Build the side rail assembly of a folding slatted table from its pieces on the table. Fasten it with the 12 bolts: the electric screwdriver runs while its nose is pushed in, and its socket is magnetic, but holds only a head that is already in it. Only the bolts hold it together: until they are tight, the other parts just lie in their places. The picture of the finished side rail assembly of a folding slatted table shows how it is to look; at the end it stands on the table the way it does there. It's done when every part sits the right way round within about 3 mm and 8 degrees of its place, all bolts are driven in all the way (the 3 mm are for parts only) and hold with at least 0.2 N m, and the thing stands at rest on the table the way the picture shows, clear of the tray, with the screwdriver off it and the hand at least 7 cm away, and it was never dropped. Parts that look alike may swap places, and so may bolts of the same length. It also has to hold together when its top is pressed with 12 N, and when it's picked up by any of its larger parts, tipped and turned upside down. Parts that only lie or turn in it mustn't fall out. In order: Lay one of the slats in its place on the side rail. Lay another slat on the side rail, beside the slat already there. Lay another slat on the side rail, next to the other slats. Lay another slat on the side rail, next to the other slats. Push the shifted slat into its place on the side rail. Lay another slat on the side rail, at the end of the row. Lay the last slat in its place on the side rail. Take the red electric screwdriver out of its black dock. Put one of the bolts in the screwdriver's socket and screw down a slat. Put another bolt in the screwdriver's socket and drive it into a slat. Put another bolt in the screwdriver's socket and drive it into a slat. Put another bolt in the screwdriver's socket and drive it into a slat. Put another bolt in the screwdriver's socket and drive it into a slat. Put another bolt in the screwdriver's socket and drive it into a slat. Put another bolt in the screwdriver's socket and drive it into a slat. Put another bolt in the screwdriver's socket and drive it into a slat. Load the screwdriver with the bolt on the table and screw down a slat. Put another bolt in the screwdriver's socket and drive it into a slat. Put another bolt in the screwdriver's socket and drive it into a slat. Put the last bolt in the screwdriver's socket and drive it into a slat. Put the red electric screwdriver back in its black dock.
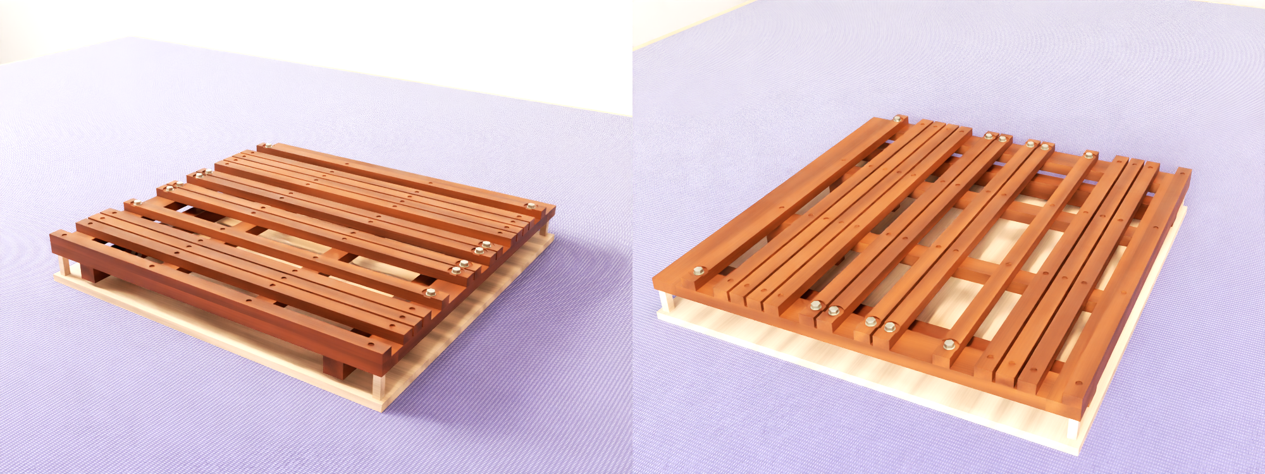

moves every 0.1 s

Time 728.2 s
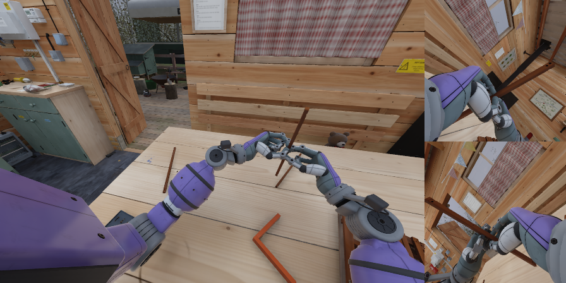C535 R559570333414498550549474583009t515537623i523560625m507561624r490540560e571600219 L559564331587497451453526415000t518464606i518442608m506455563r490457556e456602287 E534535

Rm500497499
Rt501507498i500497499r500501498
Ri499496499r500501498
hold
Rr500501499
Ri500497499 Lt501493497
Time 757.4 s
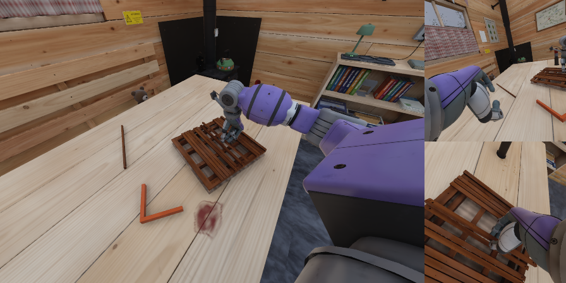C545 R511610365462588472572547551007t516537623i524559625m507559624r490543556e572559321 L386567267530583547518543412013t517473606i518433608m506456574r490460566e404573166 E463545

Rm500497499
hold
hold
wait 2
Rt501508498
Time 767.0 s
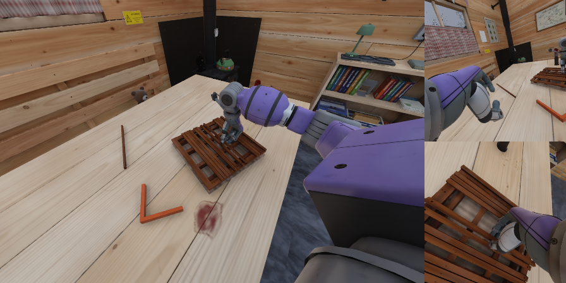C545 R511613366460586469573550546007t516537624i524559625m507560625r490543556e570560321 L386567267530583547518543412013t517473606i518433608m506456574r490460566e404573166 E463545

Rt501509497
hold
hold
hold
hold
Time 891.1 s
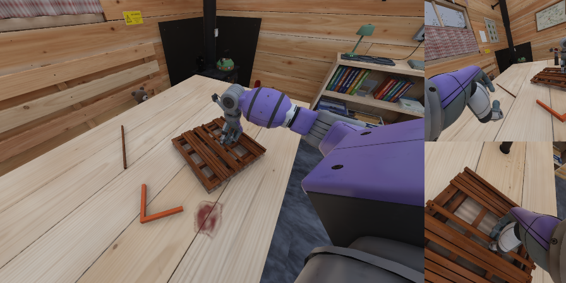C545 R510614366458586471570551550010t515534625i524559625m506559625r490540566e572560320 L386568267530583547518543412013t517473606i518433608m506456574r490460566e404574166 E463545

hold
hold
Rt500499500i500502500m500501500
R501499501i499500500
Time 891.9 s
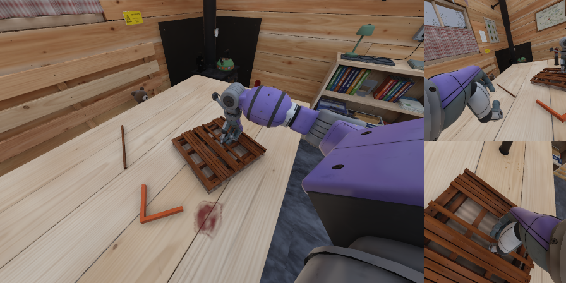C545 R510613366458586471570551550016t515531624i524562625m506562625r490540566e572560320 L386568267530583547518543412013t517473606i518433608m506456574r490460566e404574166 E463545

R502487501t500498500i500502500m500502500
R502482502t500499500i500501500m500501500
R502482502t500497500i500503500m500503500
R502484502
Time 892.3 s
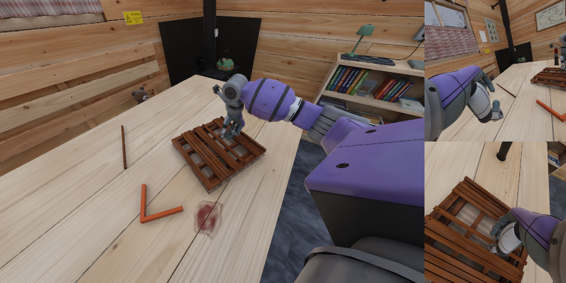C545 R511606367458586471570551550020t515529625i524564625m506564625r490540566e573557321 L386568267530583547518543412013t517473606i518433608m506456574r490460566e404574166 E463545

R502490501
R501495500
R500499500
hold
hold
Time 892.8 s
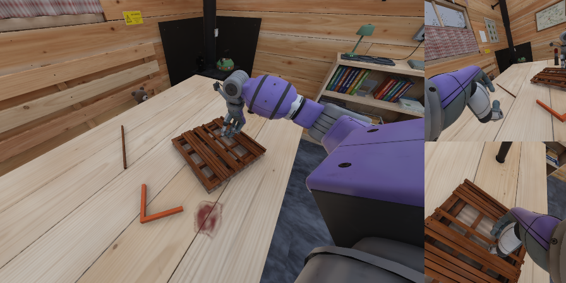C545 R511604367458586471570551550022t515528625i524565625m506566625r490540566e573556321 L386568267530583547518543412013t517473606i518433608m506456574r490460566e404574166 E463545

hold
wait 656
R500493500
R500483500
R498473497503495502500
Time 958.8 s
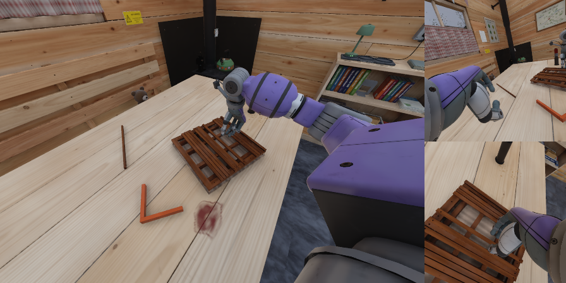C545 R511601367458586471570551550022t515528625i524565625m506566625r490540566e573555322 L386568267530583547518543412013t517473606i518433608m506456574r490460566e404574166 E463545

R496467493507487505500
R494470490512479509500
R493478490515474511500
R491484489516471511500
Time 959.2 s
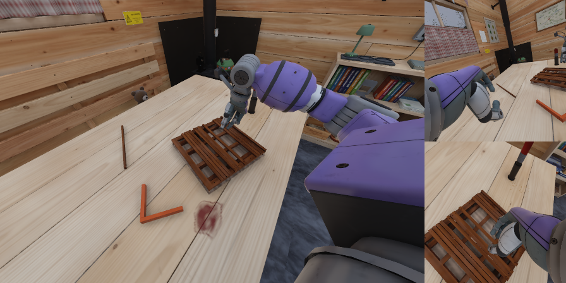C545 R509589364457586474548547574022t515528625i524565625m506566625r490540566e581549318 L386568267531583547518543412013t517473606i518433608m506456574r490460566e404574166 E463545

R491486489517471511500
R491486488518471512500
R491486487518470512500
R491486488518471512500
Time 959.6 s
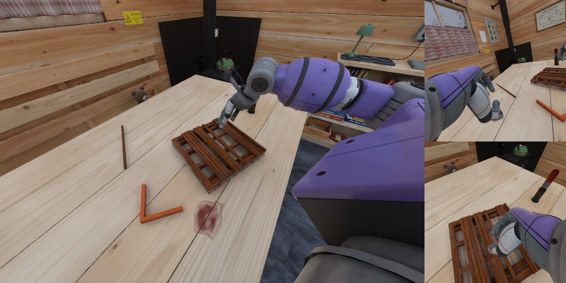C545 R505583359454586477505529596022t515528625i524565625m506566625r490540566e593538311 L386568267531583547518543412013t517473606i518433608m506456574r490460566e404574166 E463545

R491486489518471511500
R491486489519471511500
R491487489519471511500e508476488
R492487489518473510500
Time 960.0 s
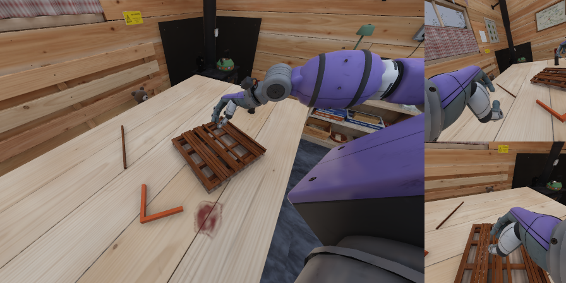C545 R501577354451585480461500592022t515528625i524565625m506566625r490540566e599523305 L386568267531583547518543412013t517473606i518433608m506456574r490460566e404574166 E463545

R493487490517475509500
R494489491516477508500
R493490492516478507500
R492489492517477507500
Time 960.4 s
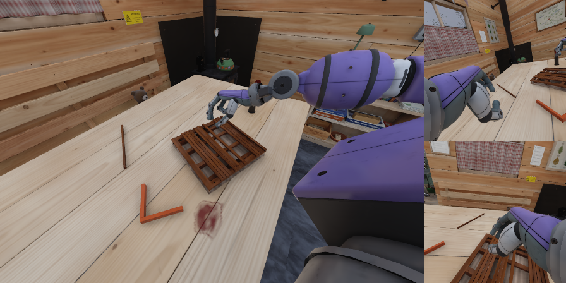C545 R498571350448584483434474570022t515528625i524565625m506566625r490540566e600522303 L386567267530583547518543412013t517473606i518433608m506456574r490460566e404573166 E463545

R492490492515478507500
R494491493513482506500
R496494495509488504500
hold
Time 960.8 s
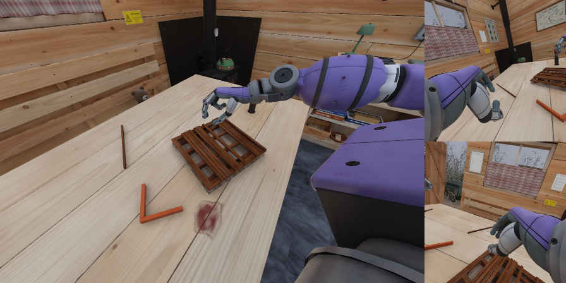C545 R495568347446583485422457545022t515528625i524565625m506566625r490540566e600526303 L386567267530583547518543412013t517473606i518433608m506456574r490460566e404573166 E463545

hold
hold
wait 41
Lt500497498i499504506
Lt501491492i499510513
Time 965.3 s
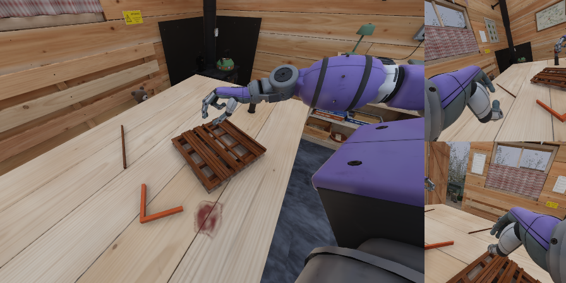C545 R495568347446583485422456544022t515528625i524565625m506566625r490540566e600526304 L386567267530583547518543412012t517472606i517434609m506456574r490460566e404573166 E463545

Lt502486482i499514516
Lt503487479i501515509
Lt503492485
Lt502497491i501506499
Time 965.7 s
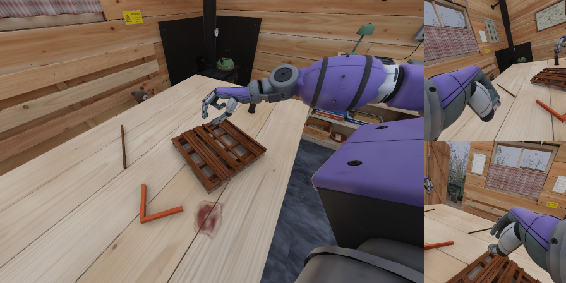C545 R495568347446583485422456544022t515528625i524565625m506566625r490540566e600526304 L386567267530583547518543412000t521457584i517450625m506456574r490460566e404573166 E463545

Lt501499495i500504499
Li500504499
hold
Li500501500
Li500499501
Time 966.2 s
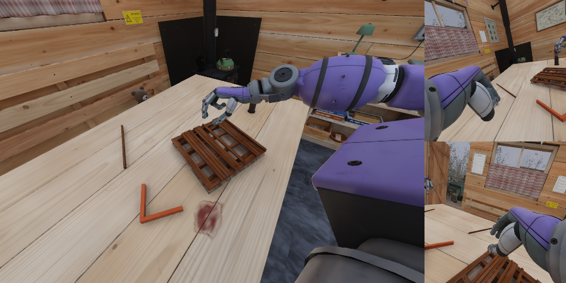C545 R495568347446583485422456544022t515528625i524565625m506566625r490540566e600526304 L386567267530583547518543412000t521456580i518454624m506456574r490460566e404573166 E463545

Li500498501
hold
B499497500
B499492500
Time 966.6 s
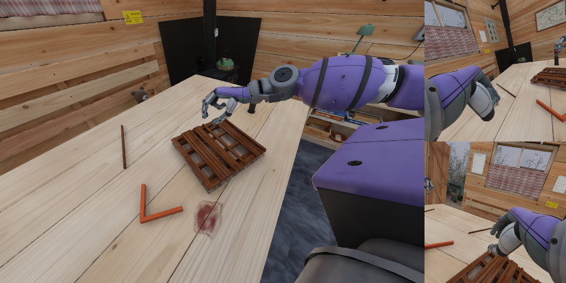C545 R496567347446583485422457544022t515528625i524565625m506566625r490540566e600526304 L386567267531583547518543412000t521456580i518452625m506456574r490460566e404573166 E463545

B498486501
B497480501
B496476501
B495472501
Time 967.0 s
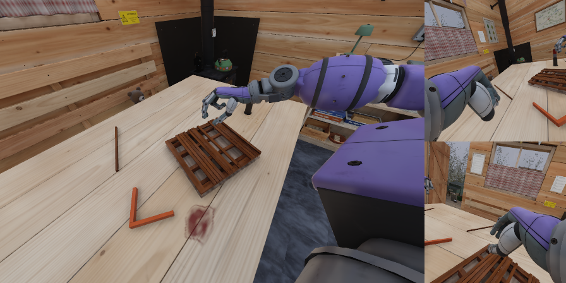C545 R500567345446583484421456544022t515528625i524565625m506566625r490540566e604526301 L392567264530583547519543412000t521456580i518452625m506456574r490460566e409573162 E463545

B494469501
B494466501
B494464501
B494462501
